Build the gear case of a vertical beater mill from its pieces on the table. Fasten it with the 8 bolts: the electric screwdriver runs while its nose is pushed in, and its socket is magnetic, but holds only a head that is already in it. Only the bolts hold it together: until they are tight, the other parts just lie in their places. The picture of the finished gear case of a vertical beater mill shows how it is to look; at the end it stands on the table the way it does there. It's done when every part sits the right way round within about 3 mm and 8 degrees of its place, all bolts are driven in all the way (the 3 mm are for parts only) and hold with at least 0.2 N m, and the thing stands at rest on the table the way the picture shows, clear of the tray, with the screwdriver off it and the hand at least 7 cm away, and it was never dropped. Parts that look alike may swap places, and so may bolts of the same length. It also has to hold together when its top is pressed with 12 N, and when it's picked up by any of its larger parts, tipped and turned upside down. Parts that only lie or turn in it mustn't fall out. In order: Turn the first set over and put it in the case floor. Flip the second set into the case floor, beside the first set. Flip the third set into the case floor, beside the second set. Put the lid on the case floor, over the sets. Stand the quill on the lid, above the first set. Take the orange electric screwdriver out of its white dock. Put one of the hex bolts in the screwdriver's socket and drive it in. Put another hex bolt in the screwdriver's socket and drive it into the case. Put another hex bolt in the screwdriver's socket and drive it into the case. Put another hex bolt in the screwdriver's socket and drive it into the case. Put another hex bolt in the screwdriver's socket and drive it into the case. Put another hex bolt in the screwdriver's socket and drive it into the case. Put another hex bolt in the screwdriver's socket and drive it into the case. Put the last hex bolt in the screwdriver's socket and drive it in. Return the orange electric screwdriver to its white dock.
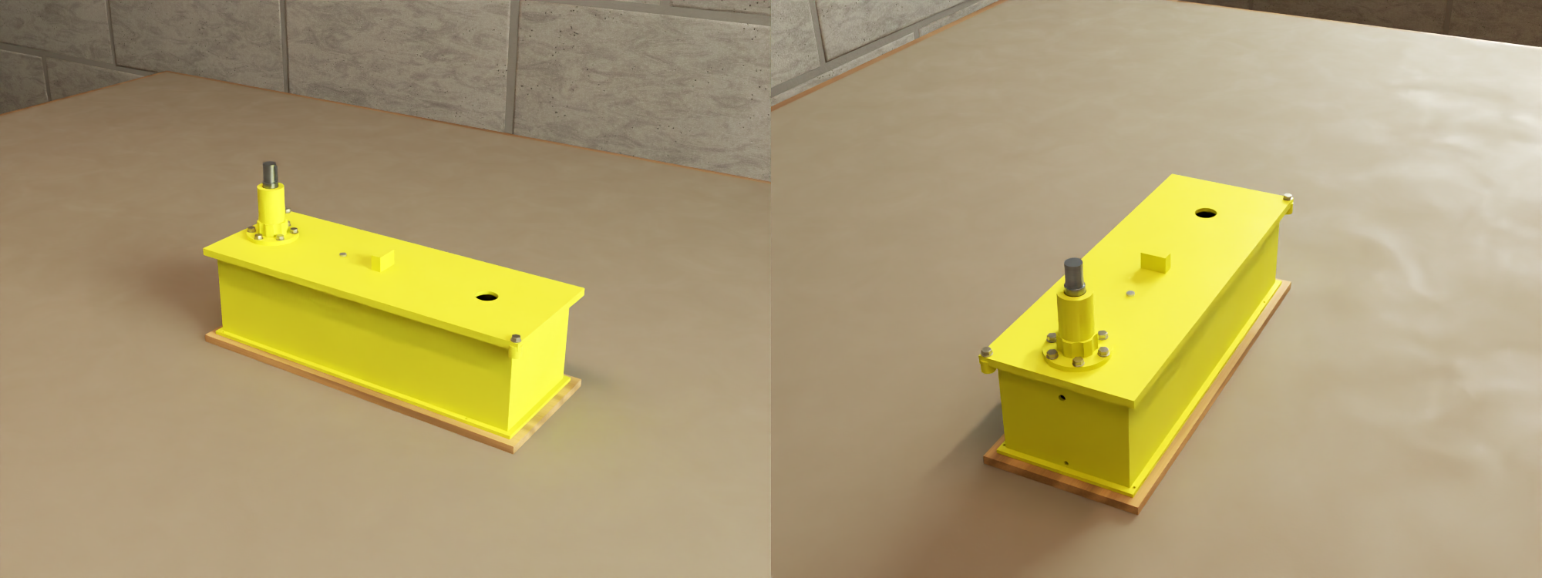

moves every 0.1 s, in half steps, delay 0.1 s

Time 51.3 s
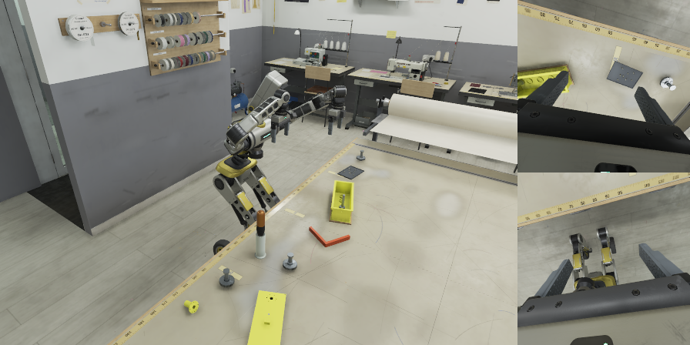C529 R528669651500600500443500418110e476649613 L605674690500600500557500582110e593651753

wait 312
R500492500 L500492500
R500478500e500478500 L500478500e500478500
R500462500e499460499 L500462500e501460501
R500452500e499448499 L500452500e503448503
R500446500e500442497 L500446500e501442501
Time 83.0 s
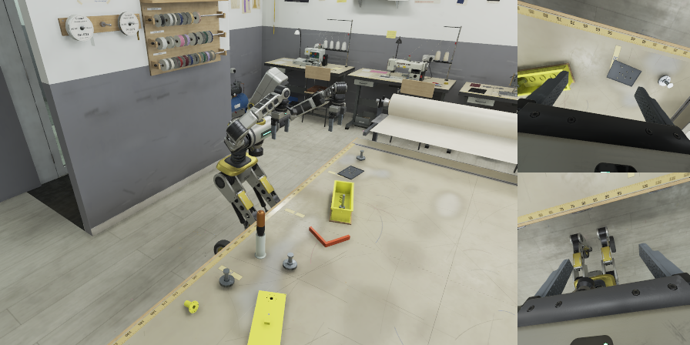C529 R528663651500600500443500417110e476644614 L605668691500600500557500582110e593647753

R500440500e500436497 L500440500e503438500
R499438501e501434496 L500438500e507436501
R500444500e503438491 L500444500e509440503
R500456500e502446489 L500454500e513448504
R500470500e501458487 L500468500e516460504
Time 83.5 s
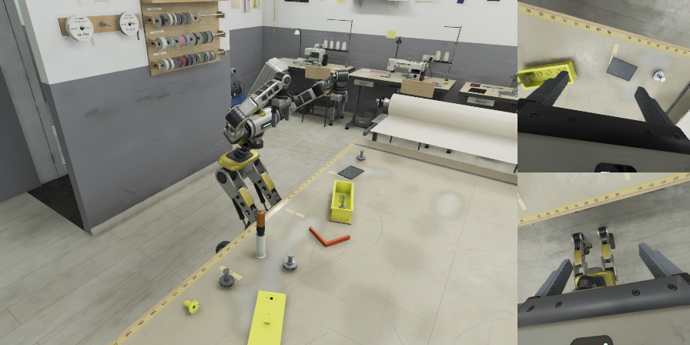C529 R528647651500600500444500417110e476627615 L605651691501600500557500582110e591630753

R500484500e502474489 L501484499e514476505
hold
hold
hold
hold
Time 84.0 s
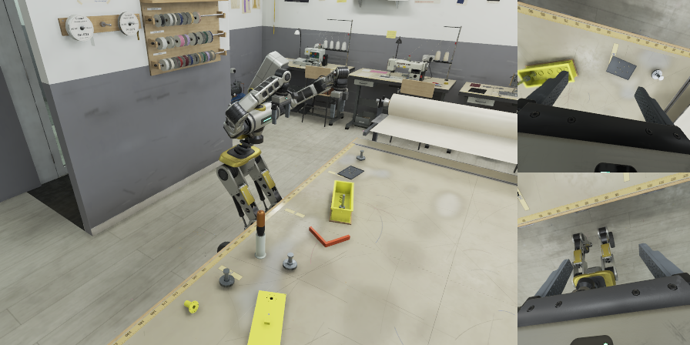C529 R528645651500600500443500418110e476624613 L605650690500600500557500582110e593627754

hold
hold
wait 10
B502500502
R504500501500498500500 L500500506500498500500 B511500509
R513500504500496500500 L506502517500496500500 B526500520
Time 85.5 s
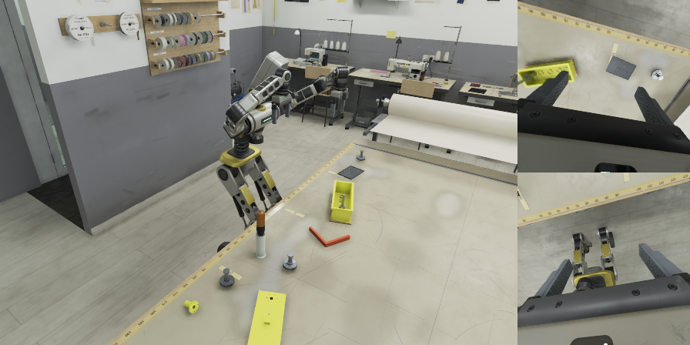C529 R528645651500600500444500417110e477624613 L606649691501600500557500582110e593627754

R523502508500494500500 L514502526500494500500 B541501532
R529502510501492501500 L515504534501492501500 B551502541
R524500512501492501500 L509502534501492501500 B555503544
R513500510500494500500 L505500524499494501500 B554502543
R503500503 L500498506 B546501537
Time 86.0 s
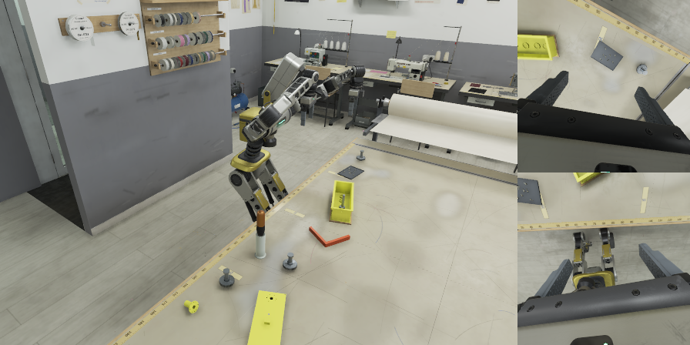C529 R564645647500600500461500408110e513623603 L632650702500600500539500592110e608628761

R493500496500502500500 L497498492500502500500 B534501528
R484498491500506500500 L494498478501506499500 B519501515
R478498488499508499500 L495498468501508499500
R476498485499508499500 L493498463500508500500
R480498486500506500500 L494498472500506500500
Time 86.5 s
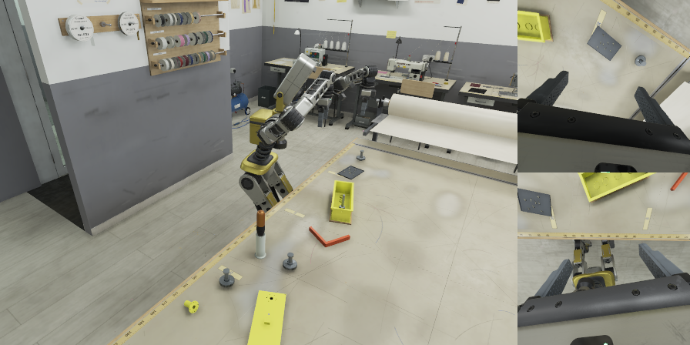C529 R577645644500600499463499407110e535624596 L643649700500600500537500593110e618627758

R493500493500504500500 L500500486500504500500
L503502494
R500500500
hold
hold
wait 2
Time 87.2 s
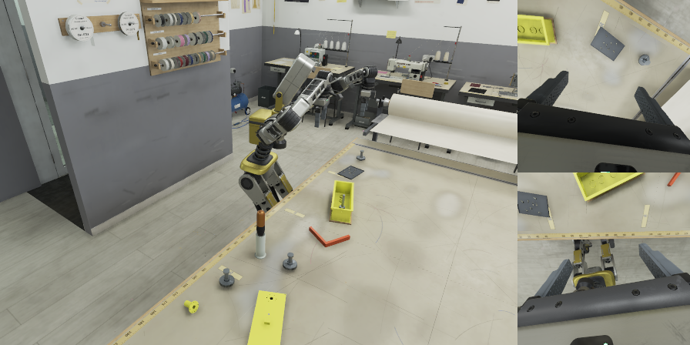C529 R575645643500600499462499408110e533624595 L643650698500600500539500592110e618627756

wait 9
L501502501
L502510507
L506522517500498500496e499500524
L514538529500494500500e496498543
L520554540500494500496e495498555
L521568553500492500500e495506567
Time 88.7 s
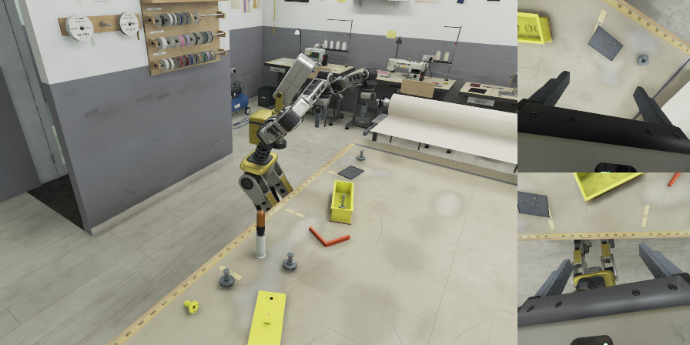C529 R575645643500600500462500408110e533624595 L644654701500600500537499593106e618627761

L520576560500492500496
L522578562500492500500
L524578559500492500496
L524578559500490500500e497536555
L526576560500490500496
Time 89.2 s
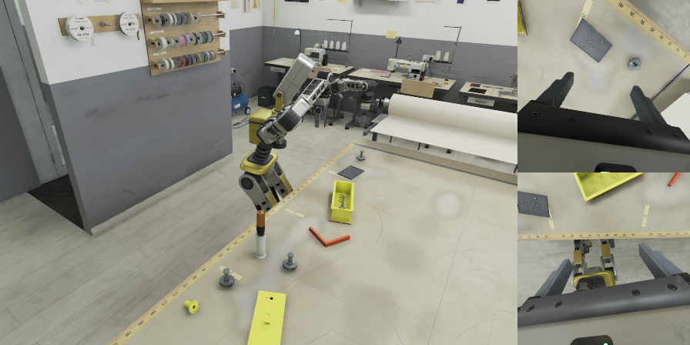C529 R575645643500600500462500408110e533624595 L650674716500600500530499595094e618634779

L526574560500492500500
L527574559500492500496
L527574559500492500500
L527574559500492500496
L526574557500492500500
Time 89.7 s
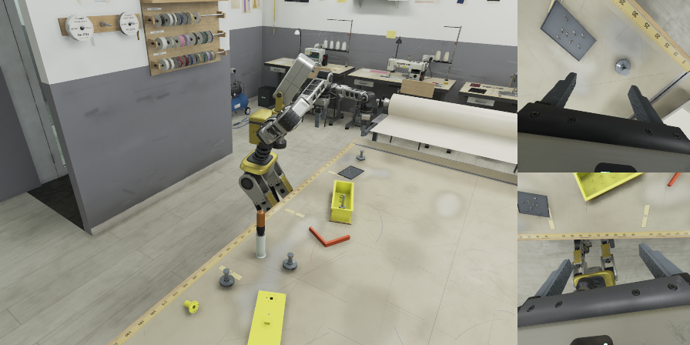C529 R575645643500600500462500408110e533624595 L657695732500600500522500598086e616645791

L524572556500492500497e488526530
L521568550500492500500
L517564543500494500500
L512558531501494499500
L508546518
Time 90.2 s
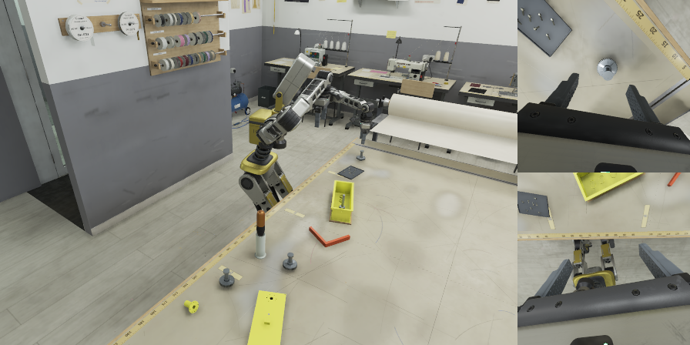C529 R575645643500600499462500408110e533624595 L663715748500600500515500599079e614654799

L503530506
L501518501500500500503
hold
L500502500500500500496
hold
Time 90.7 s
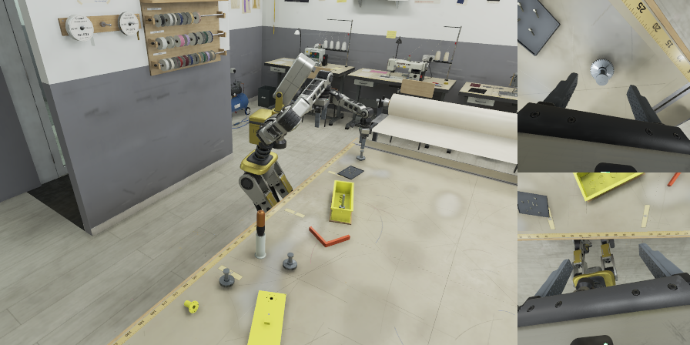C529 R575645643500600499462499408110e533624595 L664721749500600500514500599082e614655799

hold
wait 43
L500502500
L503510500
L507520498
L510534498
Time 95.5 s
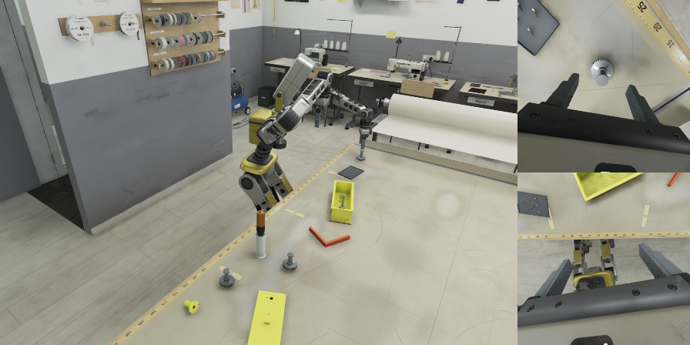C529 R575645643500600499462499408110e533624595 L664723749500600500514500599078e614656799

L510546498
L507554498
L503556500
L503550500e505510491
L501544499
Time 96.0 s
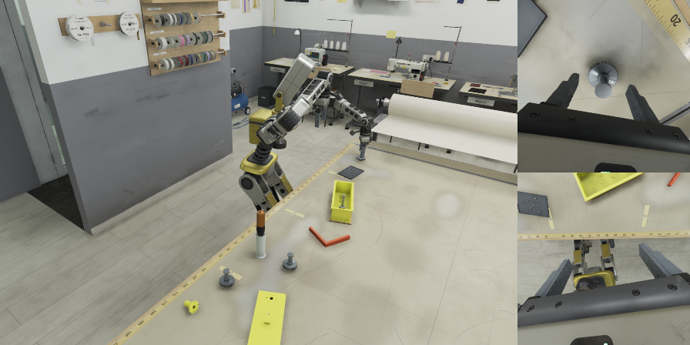C529 R575645643500600499462499408110e533625595 L666737749500600500514500599078e617660796

L500532500
L499524501
L500516500
L500510500
L500504500
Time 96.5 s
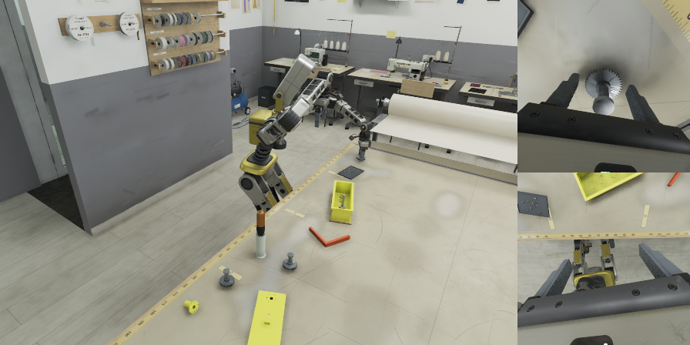C529 R575645643500600499462499408110e533625596 L666743748500600500514500599078e618662795

hold
L500500500500500500460
L500500500500500500460
L500500500500500500460
L500500500500500500490
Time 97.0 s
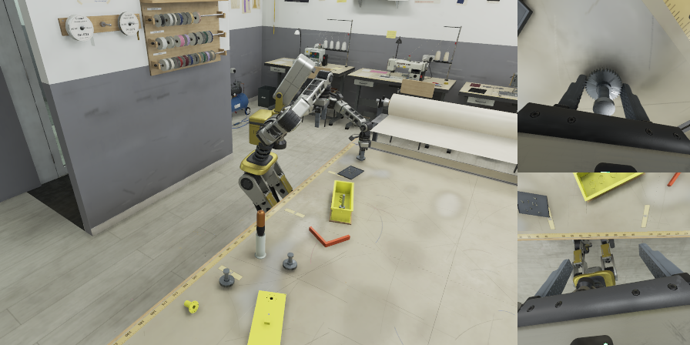C529 R575645643500600499462499408110e533625596 L666744748500600500514500599057e618662795

L500500500500500500490
L500500500500500500490
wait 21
L500496500
L500490500
L501478499
R500502500e493492499 L498462496497500500500
R503508503506502497495 L491448489493500502500
R510520507514504494500e477504487 L479444472486498506500
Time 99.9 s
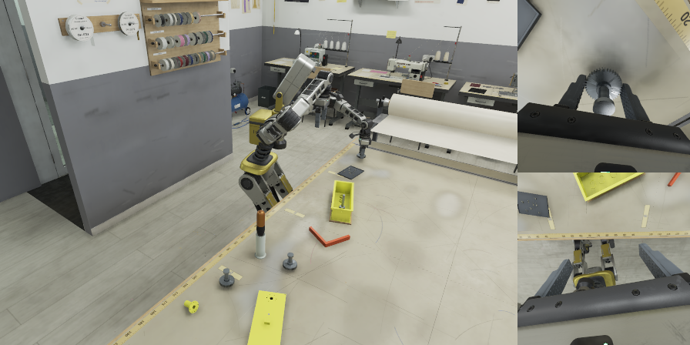C529 R576645643500600500462500408110e533624596 L666738748500600499514501599057e617661796

R519536509527508489485e470520477 L467448453476496511500
R530552515541512483500 L456452433466496515500
R536564520553514481488 L444458422460496520500
R543570521560516480500e456584453 L438460417458496521500
R546572524565516481488 L438460417455494521500
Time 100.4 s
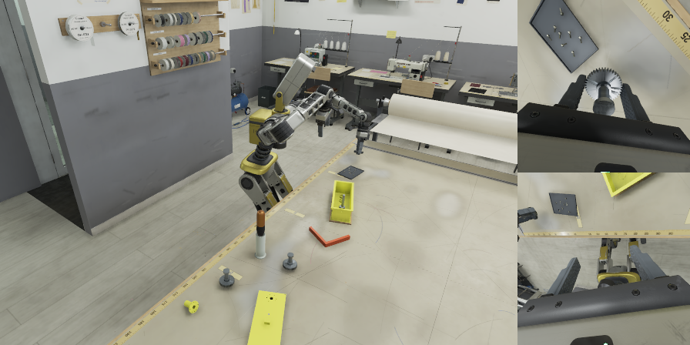C529 R583658647514593533455536418083e526634587 L655726732488595471509530595057e614659800

R549574524566516482500 L441460414454494523500
R549574524567514484488 L442462413455496524500
R547572520569512485500 L439460413455496524500e500514500
R546570516570510487488e473574491 L439458413455496524500
R547570514569510488500 L441456414455496524500
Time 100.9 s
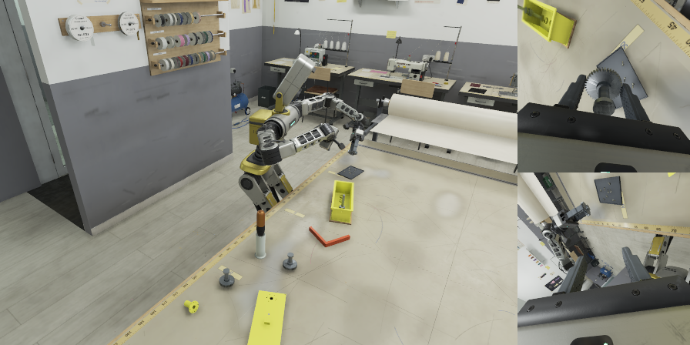C529 R596680654532548581456584468047e514661579 L637714706472568433493569572057e613664802

R547566511565508490492 L439458415455496524500
R538560509558506491500 L438458417455496524500
R528546505548504493497 L440456418455498524500
R519532504532502495500e513560512 L442454421454498525500
R510518501517502497500 L447456425457498525500e510558471
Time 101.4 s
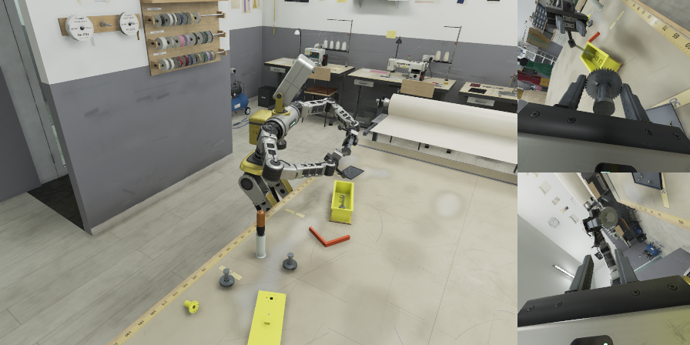C529 R606694656538504592461591513036e518680580 L621702684462528412474588539057e615673798

R503508500507500498500 L451462435462498520500e505574472
L460470449471500516500
L474476467478500512500e495554479
L485486481487498507500
L494496492
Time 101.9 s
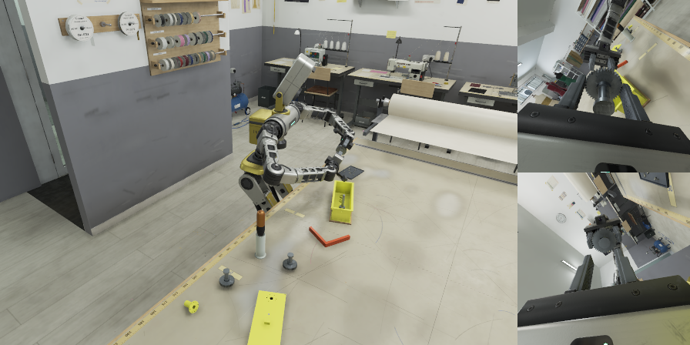C529 R606695656538500592461591516036e518683581 L613695672461501408462591517057e616686792

L497498497497500500500
hold
hold
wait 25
R502500507
R505500515
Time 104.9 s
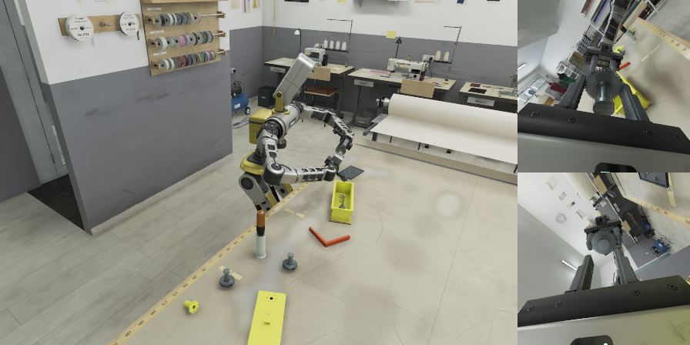C529 R606695656538501592461591516036e519683581 L612695671461500408462591516057e615688792

R512500531e516522507
R518498545
R518498550e529534513
R517498546
R515500534500502500500e522526512
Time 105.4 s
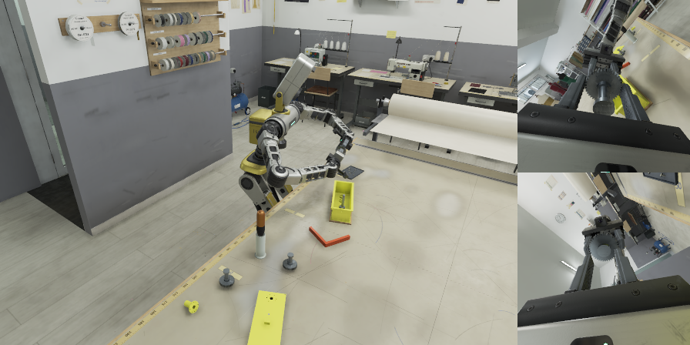C529 R610695666538501592461591516036e525689584 L612695671461500408462591516057e615689792

R511500524
R506502514
R503500508e504512507
R502500504
hold
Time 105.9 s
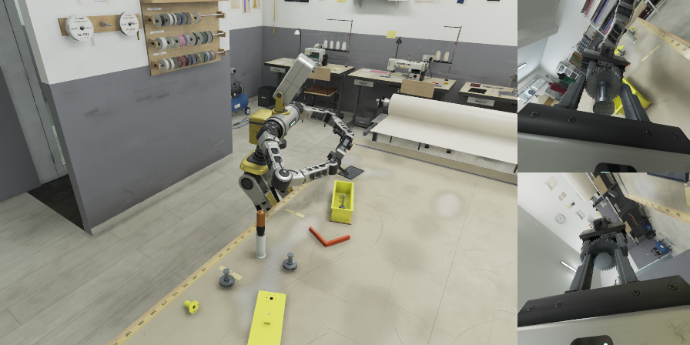C529 R612695671539501592461591516036e528692585 L612695671461500408462591516057e615688792

hold
R500500500500500500464
hold
hold
hold
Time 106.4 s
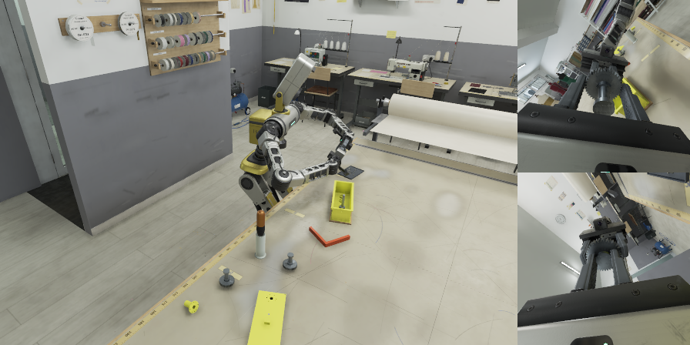C529 R612695671539501592461591516024e528693586 L612695671461500408462591516057e615688792

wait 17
L499500499
L500500503500500500514e496512502
L506502514500502500512
L514502529499500501510e481514520
R499494501494500500500 L524500547e473512532
R497492500483498501500 L526502557501500501503
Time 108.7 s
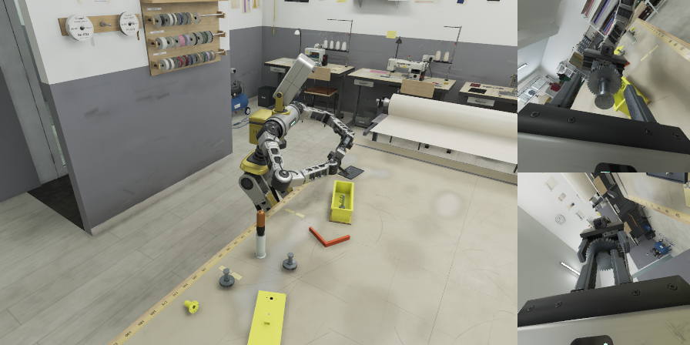C529 R612695671539502592461591515024e528693586 L614695676461499408461591515076e613691794

R496490496468498502500 L523506555503500497500
R494488492453498506500 L514510541503500497493
R493482490439494509500e524396487 L501514520504502496500
R491480486431492509500 L492516500505502494494
R492476482428490509500 L484520488505500494500
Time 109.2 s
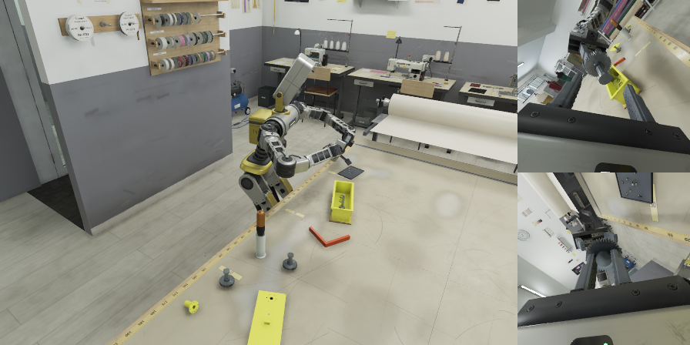C529 R610692669533547582457585469024e533668582 L617698686461504408465592519063e608689801

R489474479428488512500 L480524484505500494494
R489472479428486515500 L481524482507500493500
R488472478430484516500 L482522481507500493495
R485472478431482518500e557408559 L481522482507500493500
R485472478435480519500 L480524481507500493494
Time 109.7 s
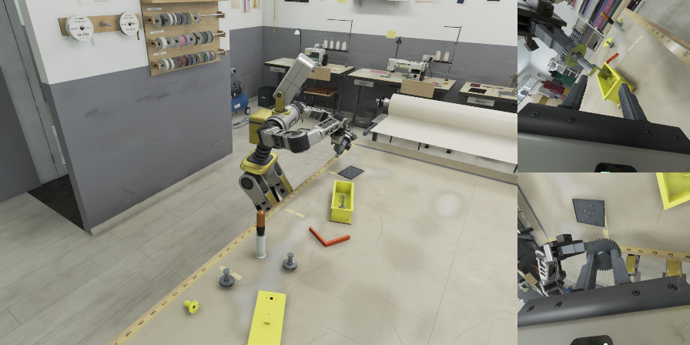C529 R608686663517589542456545423024e545648589 L613703681461511408469592524052e609690800

R487472482443482520500 L482524481507500493500
R490474488454484517500 L484524482507502493495
R491482492469488512500 L485520483507502493500
R494488495483492509500 L487516488505500494500
R497494497493498504500 L491512492
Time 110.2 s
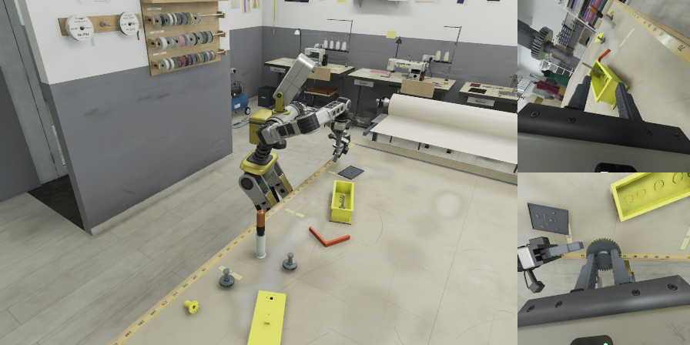C529 R605680659501600501464502407024e556632604 L608709676461519410476592530041e612691796

L496506496501500499500
hold
L499500499500500500503
hold
L500500500501500501496
